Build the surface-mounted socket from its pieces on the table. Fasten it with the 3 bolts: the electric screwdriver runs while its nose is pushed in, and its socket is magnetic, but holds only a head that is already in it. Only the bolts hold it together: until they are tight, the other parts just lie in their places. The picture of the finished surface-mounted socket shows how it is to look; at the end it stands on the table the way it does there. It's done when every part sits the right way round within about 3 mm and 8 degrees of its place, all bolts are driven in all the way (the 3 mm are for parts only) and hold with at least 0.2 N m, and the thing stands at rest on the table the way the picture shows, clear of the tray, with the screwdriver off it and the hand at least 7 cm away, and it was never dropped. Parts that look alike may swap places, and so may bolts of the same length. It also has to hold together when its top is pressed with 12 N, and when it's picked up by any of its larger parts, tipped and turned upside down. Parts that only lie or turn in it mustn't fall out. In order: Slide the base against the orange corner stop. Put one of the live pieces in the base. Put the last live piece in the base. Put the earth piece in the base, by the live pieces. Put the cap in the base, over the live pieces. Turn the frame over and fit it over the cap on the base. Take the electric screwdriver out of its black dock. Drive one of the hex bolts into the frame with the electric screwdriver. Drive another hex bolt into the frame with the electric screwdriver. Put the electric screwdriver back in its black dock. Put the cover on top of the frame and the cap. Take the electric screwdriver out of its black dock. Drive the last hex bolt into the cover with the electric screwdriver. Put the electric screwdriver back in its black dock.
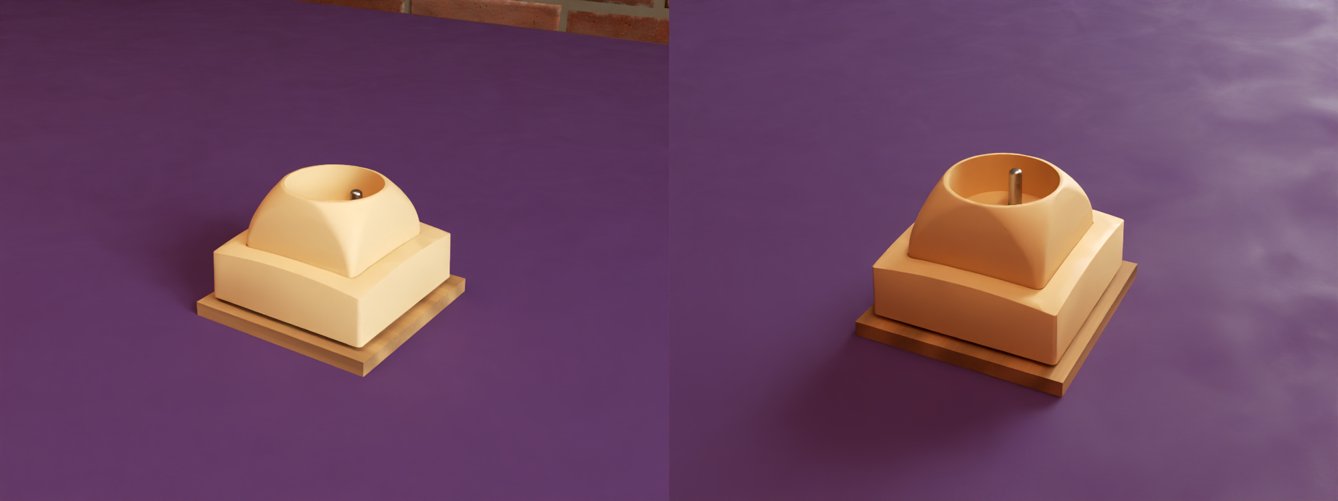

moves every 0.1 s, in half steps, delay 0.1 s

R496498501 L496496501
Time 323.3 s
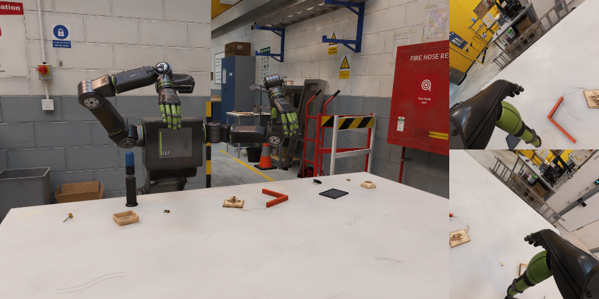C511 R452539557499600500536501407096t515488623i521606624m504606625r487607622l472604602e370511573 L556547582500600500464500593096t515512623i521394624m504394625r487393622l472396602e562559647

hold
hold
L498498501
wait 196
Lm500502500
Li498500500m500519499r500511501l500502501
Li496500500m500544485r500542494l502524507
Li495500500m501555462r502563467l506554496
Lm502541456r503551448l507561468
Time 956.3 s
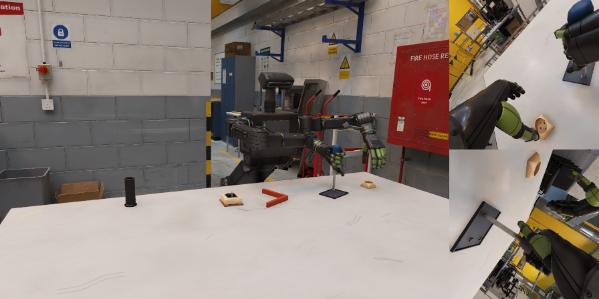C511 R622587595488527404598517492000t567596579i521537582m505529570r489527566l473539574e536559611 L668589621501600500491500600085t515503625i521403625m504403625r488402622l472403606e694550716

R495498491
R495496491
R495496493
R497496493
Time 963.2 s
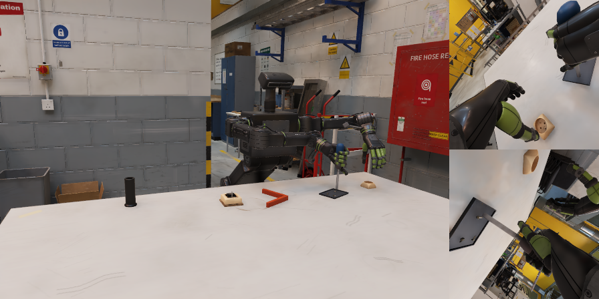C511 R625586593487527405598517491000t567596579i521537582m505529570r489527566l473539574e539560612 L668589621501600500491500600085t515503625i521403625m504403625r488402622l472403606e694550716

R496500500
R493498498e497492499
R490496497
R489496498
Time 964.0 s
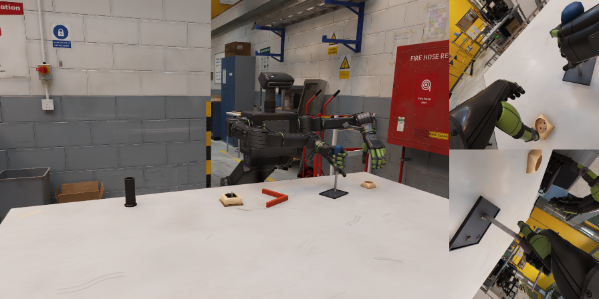C511 R622587592487527405598517492000t567596579i521537582m505529570r489527566l473539574e535559610 L668589621501600500491500600085t515503625i521403625m504403625r488402622l472403606e694550716

R492496496
R492496495
R493496494
R496496495
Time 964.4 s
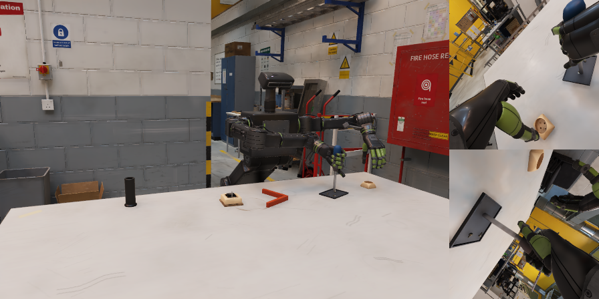C511 R621587591487527405598517492000t567596579i521537582m505529570r489527566l473539574e534559610 L668589621501600500491500600085t515503625i521403625m504403625r488402622l472403606e694550716

R496496495
R496494495
hold
R497496497
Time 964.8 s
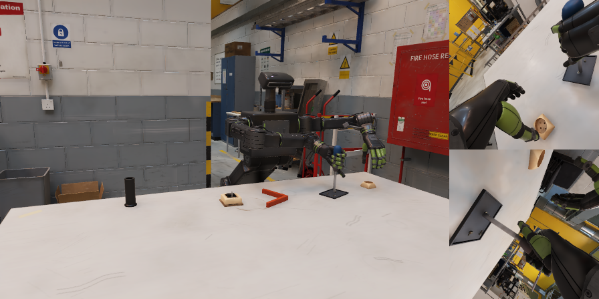C511 R621586589487527405598517491000t567596579i521537582m505529570r489527566l473539574e533559610 L668589621501600500491500600085t515503625i521403625m504403625r488402622l472403606e694550716

R497492499
R498484501
R499480498
R500482494
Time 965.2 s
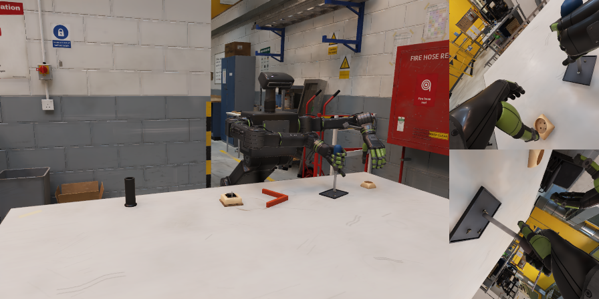C511 R621585589487527405598517491000t567596579i521537582m505529570r489527566l473539574e533558610 L668589621501600500491500600085t515503625i521403625m504403625r488402622l472403606e694550716

R500486494
R499492498
hold
hold
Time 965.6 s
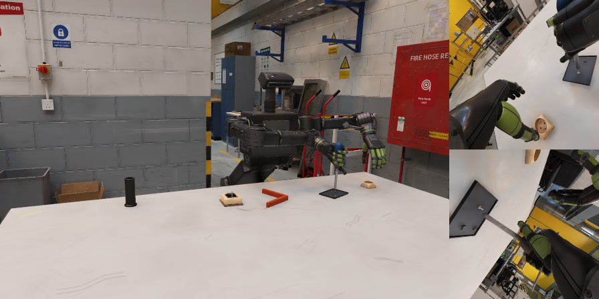C511 R621583588487527405598517491000t567596579i521537582m505529570r489527566l473539574e533557610 L668589621501600500491500600085t515503625i521403625m504403625r488402622l472403606e694550716

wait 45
R501498504
R505500507
R509504512
R511508513
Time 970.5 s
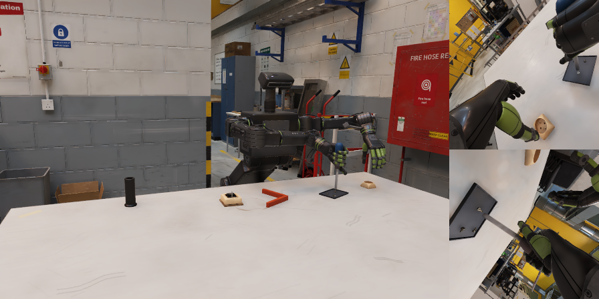C511 R622584589487527405598517491000t567596579i521537582m505529570r489527566l473539574e535558610 L668589621501600500491500600085t515503625i521403625m504403625r488402622l472403606e694550716

R511510513
R508508510
R502508506
R499504503
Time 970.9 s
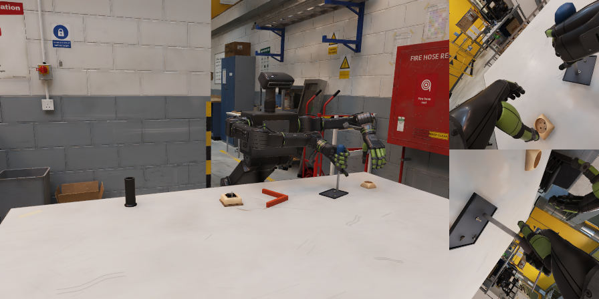C511 R625586591487527405598517491000t567596579i521537582m505529570r489527566l473539574e537559611 L668589621501600500491500600085t515503625i521403625m504403625r488402622l472403606e694550716

R494502502
R492498501
R489496500
R487496499
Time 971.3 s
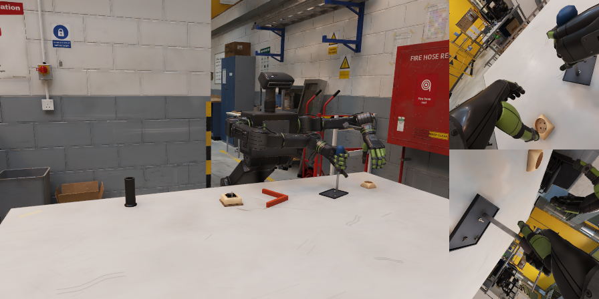C511 R624587591487527405598517492000t567596579i521537582m505529570r489527566l473539574e536560611 L668589621501600500491500600085t515503625i521403625m504403625r488402622l472403606e694550716

R486498497
R488498496
R490498497
R490498497
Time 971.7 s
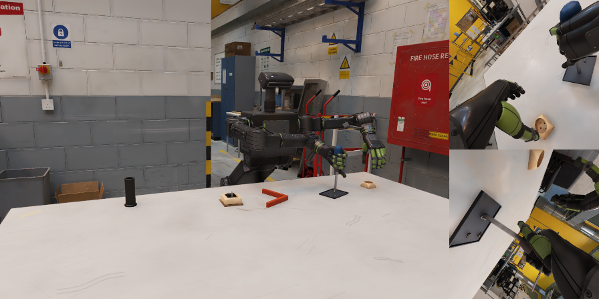C511 R622587590487527405598516492000t567596579i521537582m505529570r489527566l473539574e534560610 L668588621501600500491500600085t515503625i521403625m504403625r488402622l472403606e694550716

R492498495
R491498493
R491498493
R493496492e495492498
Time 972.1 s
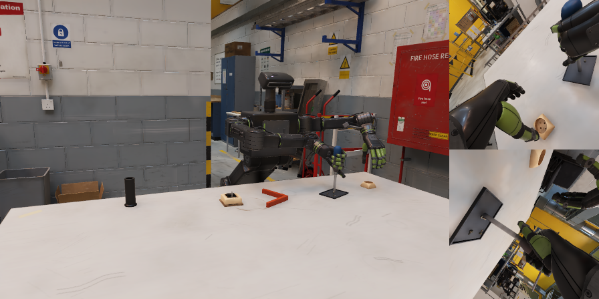C511 R620587588487527405598516491000t567596579i521537582m505529570r489527566l473539574e532560610 L668589621501600500491500600085t515503625i521403625m504403625r488402622l472403606e694550716

R495496493 Le500502500
R496496495
R498496494
hold
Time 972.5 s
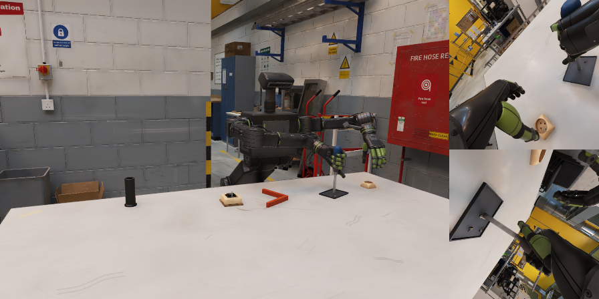C511 R620587586487527405598517491000t567596579i521537582m505529570r489527566l473539574e532558609 L668589621501600500491500600085t515503625i521403625m504403625r488402622l472403606e694550716

R498490501
R498482501
R499478496
R500482494
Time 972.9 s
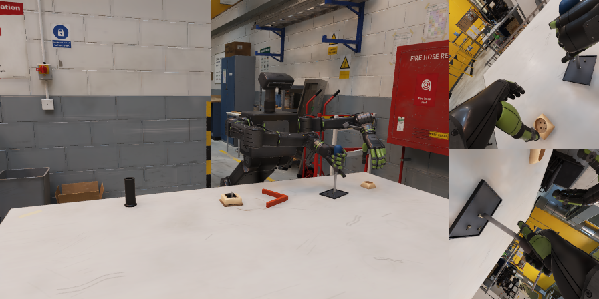C511 R620584586487527405598517491000t567596579i521537582m505529570r489527566l473539574e532557609 L668589621501600500491500600085t515503625i521403625m504403625r488402622l472403606e694550716

R500488496
hold
hold
R498496501
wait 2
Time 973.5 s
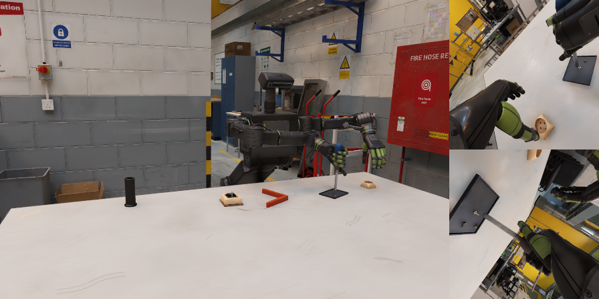C511 R620583585487527405598517491000t567596579i521537582m505529570r489527566l473539574e532556609 L668589621501600500491500600085t515503625i521403625m504403625r488402622l472403606e694550716

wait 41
R497498503
R498500505
R499504509
R500510511
R499512509
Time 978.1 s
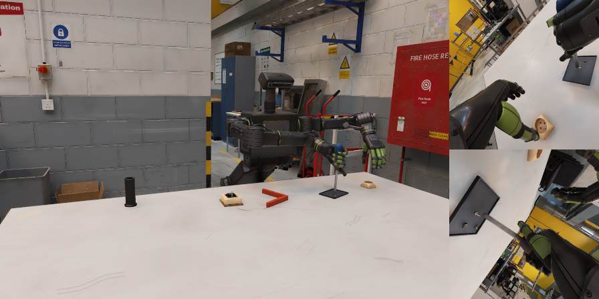C511 R620584586487527405598517491000t567596579i521537582m505529570r489527566l473539574e532557610 L668589621501600500491500600085t515503625i521403625m504403625r488402622l472403606e694550716

R498508507
R497504503
R496500501
R491496499
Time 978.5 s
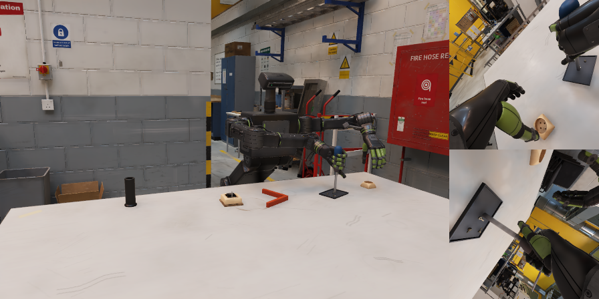C511 R620587587487527405598517491000t567596579i521537582m505529570r489527566l473539574e532559610 L668589621501600500491500600085t515503625i521403625m504403625r488402622l472403606e694550716

R489494500
R487496499
R486496497
R486498497
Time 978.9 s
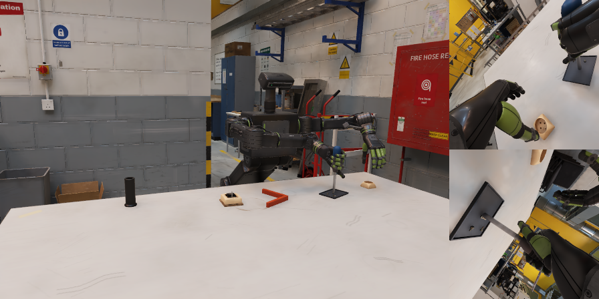C511 R619587586487527405598517492000t567596579i521537582m505529570r489527566l473539574e530559609 L668589621501600500491500600085t515503625i521403625m504403625r488402622l472403606e694550716

R489496498
R490496495
R491496493
R491498493
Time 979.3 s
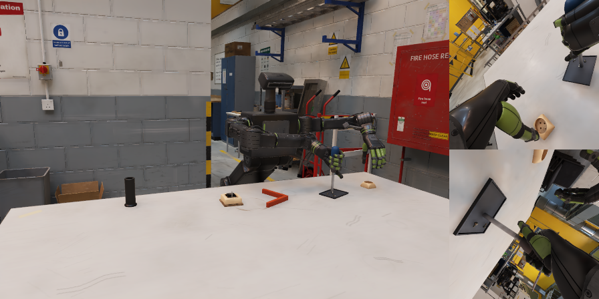C511 R617587585487527405598517492000t567596579i521537582m505529570r489527566l473539574e528559609 L668589621501600500491500600085t515503625i521403625m504403625r488402622l472403606e694550716

R492498495
R493496494
R496496495
R496496495
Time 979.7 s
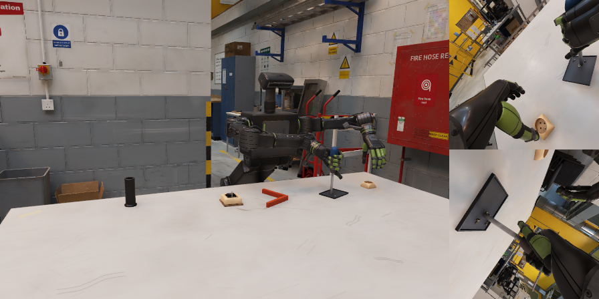C511 R616587583487527405598517492000t567596579i521537582m505529570r489527566l473539574e527559608 L668589621501600500491500600085t515503625i521403625m504403625r488402622l472403606e694550716

R497496497
R497494499
R498488501
R498482501
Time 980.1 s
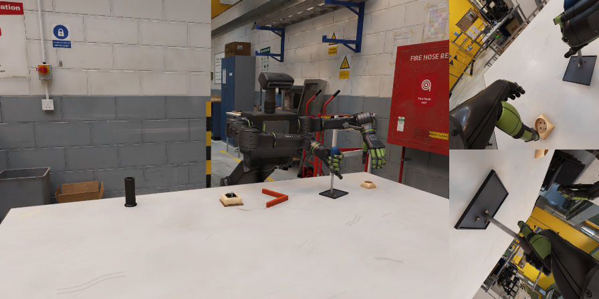C511 R615586583487527405598517491000t567596579i521537582m505529570r489527566l473539574e527558608 L668589621501600500491500600085t515503625i521403625m504403625r488402622l472403606e694550716

R500480496
R502484493
R500490496
hold
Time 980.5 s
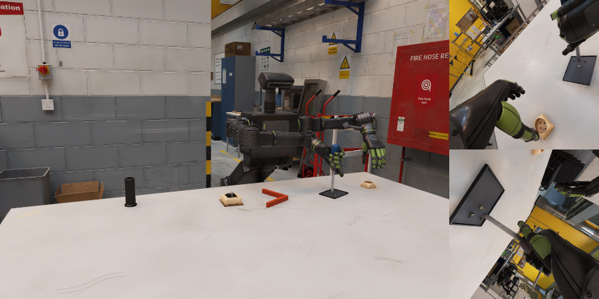C511 R616583582487527405598517491000t567596579i521537582m505529570r489527566l473539574e527557608 L668589621501600500491500600085t515503625i521403625m504403625r488402622l472403606e694550716

hold
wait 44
R500498504
R503498507
R508502510
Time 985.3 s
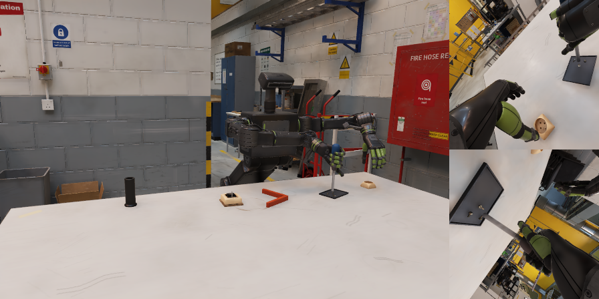C511 R616583582487527405598517491000t567596579i521537582m505529570r489527566l473539574e527557608 L668589621501600500491500600085t515503625i521403625m504403625r488402622l472403606e694550716

R511504513
R512508515
R510510515
R507512512
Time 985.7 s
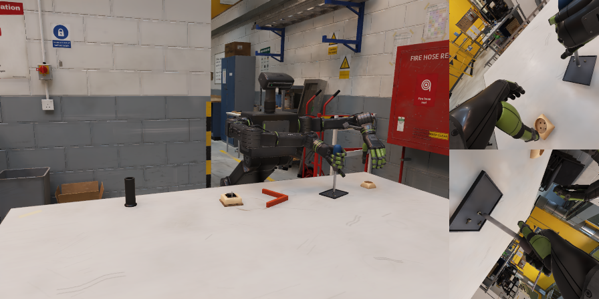C511 R619585584487527405598516491000t567596579i521537582m505529570r489527566l473539574e531558609 L668588621501600500491500600085t515503625i521403625m504403625r488402622l472403606e694550716

R500512506
R496512500
R493510498
R492508496m500501494
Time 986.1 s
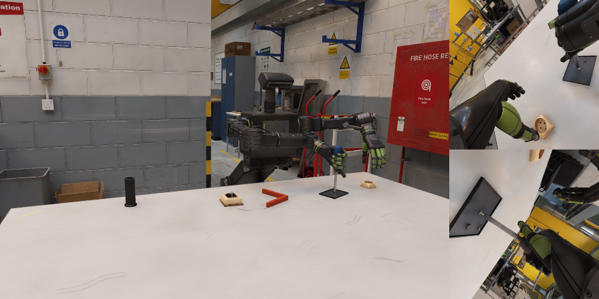C511 R620586585487528405598516492000t567596579i521536582m505529570r489527565l473539574e531559609 L668588621501600500491500600085t515503625i521403625m504403625r488402622l472403606e694550716

R489508493
R486508492
R485508495
R485506495
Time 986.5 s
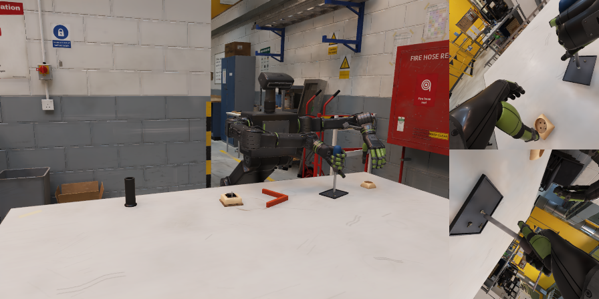C511 R618586584488529405598516492000t566596579i521536582m505529570r489527565l473539574e529559609 L668589621501600500491500600085t515503625i521403625m504403625r488402622l472403606e694550716

R486508497
R489508500
R491508499
R493504498e500494500
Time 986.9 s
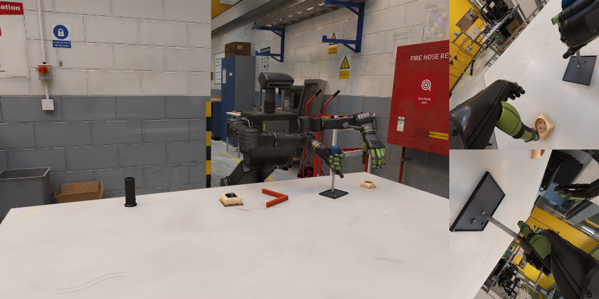C511 R616586583488528405598515492000t566596579i521536582m505529570r489527565l473539574e527559608 L668588621501600500491500600085t515503625i521403625m504403625r488402622l472403606e694550716

R496498501
R494490502
R490490502
R488490502
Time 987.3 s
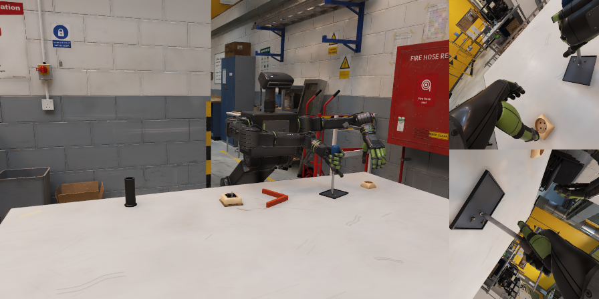C511 R616585583487528405598516492000t567595579i521536582m505529570r489527565l473539574e526557608 L668589621501600500491500600085t515503625i521403625m504403625r488402622l472403606e694550716

R492490501
R496492501
hold
hold
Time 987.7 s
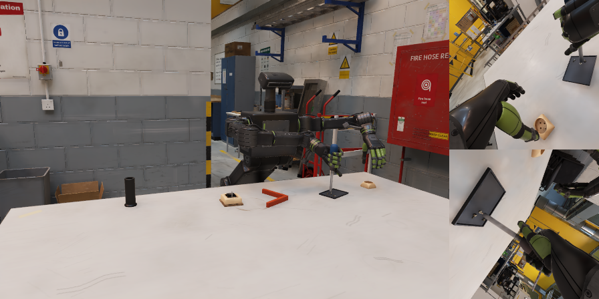C511 R615584583487527405598517492000t567595579i521536582m505529570r489527565l473539574e526557608 L668588621501600500491500600085t515503625i521403625m504403625r488402622l472403606e694550716

hold
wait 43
R497498503
R498500505
R501502508
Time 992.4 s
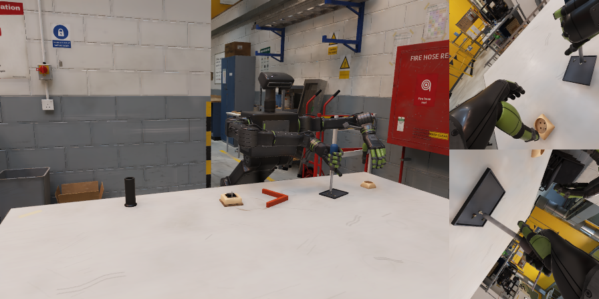C511 R615584583487527405598517491000t567595579i521536582m505529570r489527565l473539574e526557608 L668589621501600500491500600085t515503625i521403625m504403625r488402622l472403606e694550716

R502504510
R501506508
R500508506
R500506504
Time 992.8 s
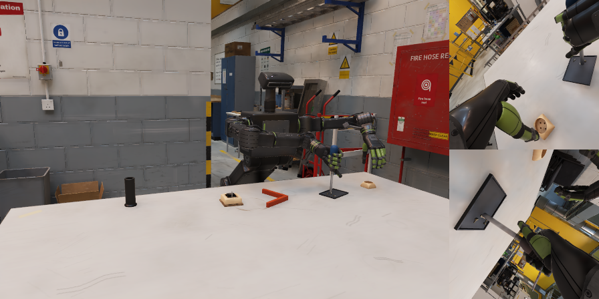C511 R616586585487527405598517491000t567595579i521536582m505529570r489527565l473539574e527558608 L668589621501600500491500600085t515503625i521403625m504403625r488402622l472403606e694550716

R500504504
R499500503
R497498499
R498498494
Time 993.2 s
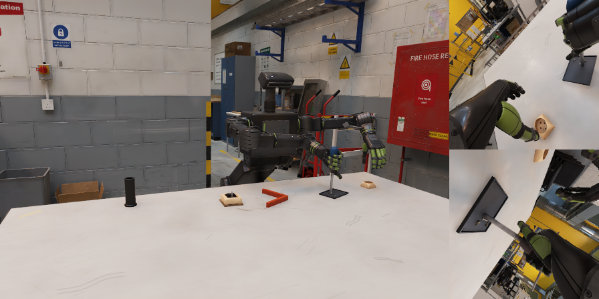C511 R616587585487527405598517491000t567595579i521536582m505529570r489527565l473539574e527559608 L668589621501600500491500600085t515503625i521403625m504403625r488402622l472403606e694550716

R498498490
R498498490
R497496491
R495496491
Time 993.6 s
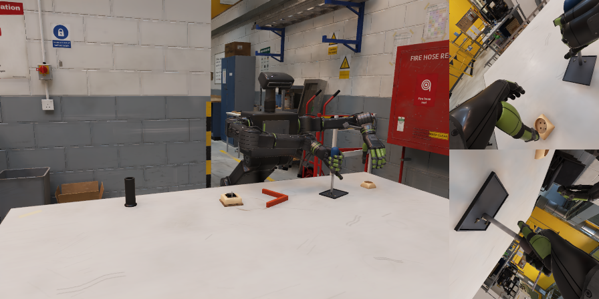C511 R616587583487527405598517491000t567595579i521536582m505529570r489527565l473539574e527559608 L668589621501600500491500600085t515503625i521403625m504403625r488402622l472403606e694550716

R493494492
R493496492
R492496495
R492498495
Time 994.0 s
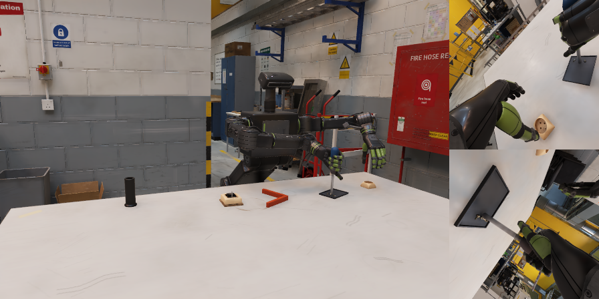C511 R615587581487527405598517491000t567595579i521536582m505529570r489527565l473539574e525559608 L668589621501600500491500600085t515503625i521403625m504403625r488402622l472403606e694550716

R492498496
R492498496
R490496497
R490496497
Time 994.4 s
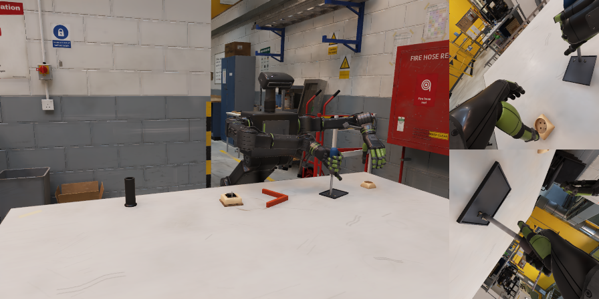C511 R613587580487527405598517491000t567595579i521536582m505529570r489527565l473539574e524559608 L668589621501600500491500600085t515503625i521403625m504403625r488402622l472403606e694550716

R491496499
R492496501
R494496500
R496494500
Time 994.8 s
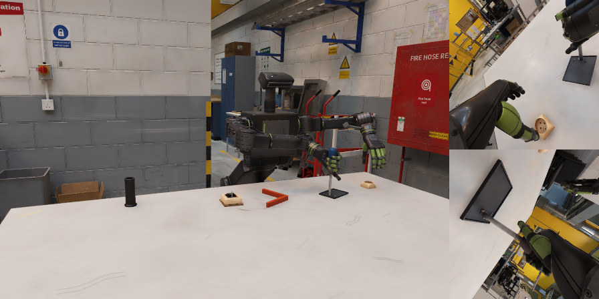C511 R612587579487527405598517492000t567595579i521536582m505529570r489527565l473539574e522559608 L668589621501600500491500600085t515503625i521403625m504403625r488402622l472403606e694550716

R498486501
R494480502
R491480503e496484500
R488484502 Le500502500
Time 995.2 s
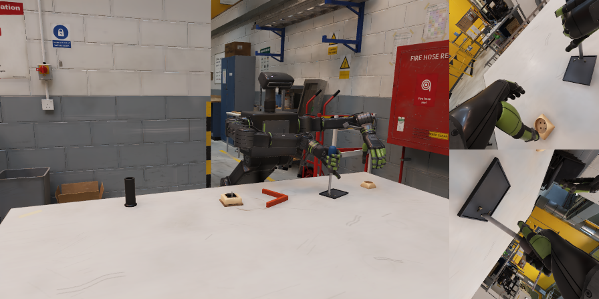C511 R611584579487527405598517492000t567595579i521536582m505529570r489527565l473539574e522557607 L668588621501600500491500600085t515503625i521403625m504403625r488402622l472403606e694550716

hold
hold
hold
hold
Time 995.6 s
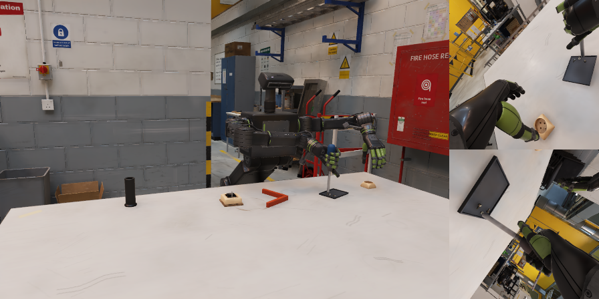C511 R611583579487527405598517491000t567595579i521536582m505529570r489527565l473539574e521557607 L668588621501600500491500600085t515503625i521403625m504403625r488402622l472403606e694550716

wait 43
R500498500
R504500492499500498500
R504504488
R502502493
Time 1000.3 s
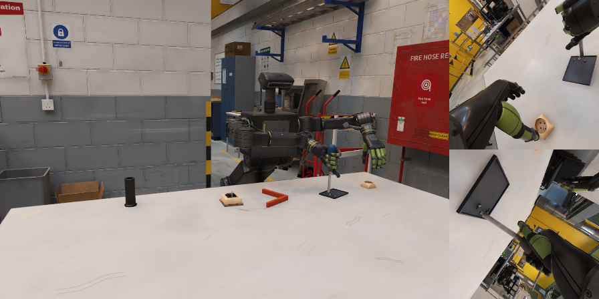C511 R612584578487527404598516491000t567595579i521536582m505529570r489527565l473539574e521558607 L668589621501600500491500600085t515503625i521403625m504403625r488402622l472403606e694550716

R499500498
R498502501
R496504501
R496502501
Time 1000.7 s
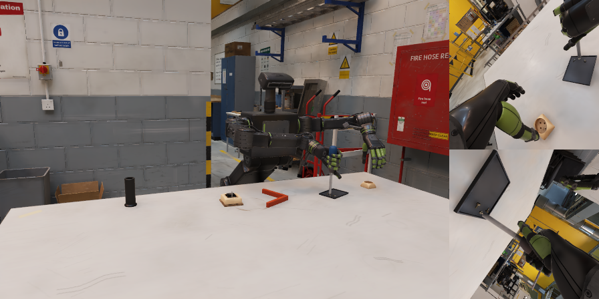C511 R612585577487527404598516491000t567595579i521536582m505529570r489527565l473539574e521558607 L668588621501600500491500600085t515503625i521403625m504403625r488402622l472403606e694550716

R496504501e502498499
R498506501
hold
R498504501
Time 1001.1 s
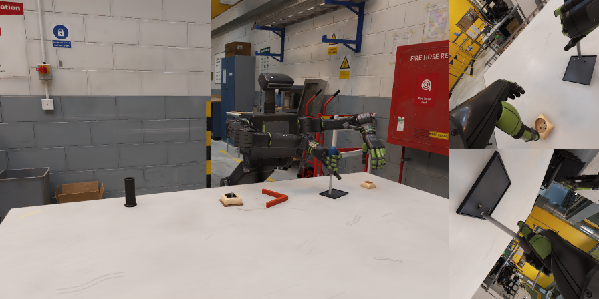C511 R612586577487527405598516491000t567595579i521536582m505529570r489527565l473539574e521558607 L668588621501600500491500600085t515503625i521403625m504403625r488402622l472403606e694551716

hold
hold
hold
hold
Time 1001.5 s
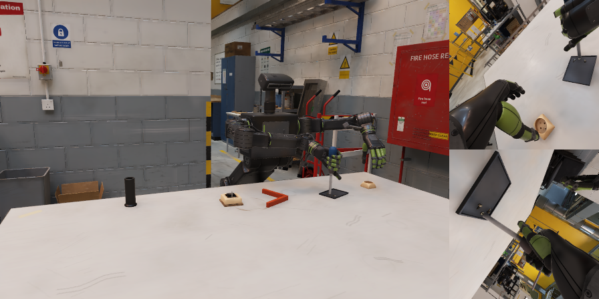C511 R612586577487527405598516492000t567595579i521536582m505529570r489527565l473539574e521558607 L668588621501600500491500600085t515503625i521403625m504403625r488402622l472403606e694551716

R498504505
R501504508
R504504511
R506504517
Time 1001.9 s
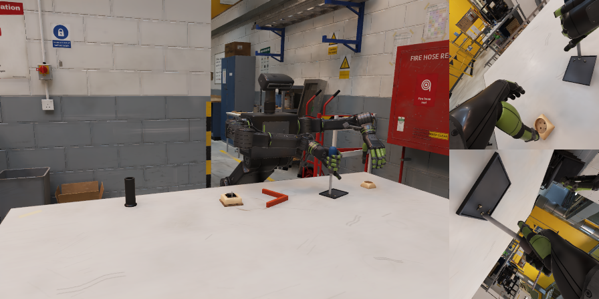C511 R612586578487527405598516491000t567595579i521536582m505529570r489527565l473539574e522558608 L668588621501600500491500600085t515503625i521403625m504403625r488402622l472403606e694551716

R508504522
R510504526
R509504524
R510504522
